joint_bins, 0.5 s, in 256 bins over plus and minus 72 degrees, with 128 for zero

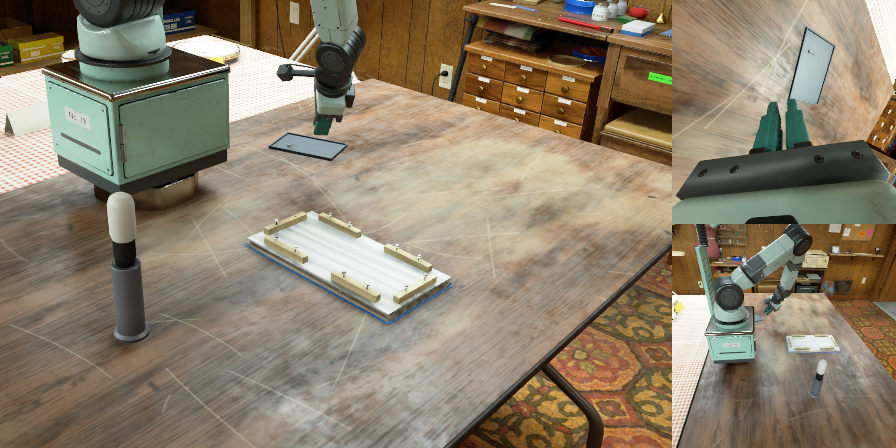R joints -13 53 35 126 15 19 -25, 178 290 107, -44 32 -84, -61 58 54, 11. Camera 1155 -823 655, -57 68 -46, 75 66 5

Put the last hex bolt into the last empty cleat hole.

126 134 141 144 118 93 113 32
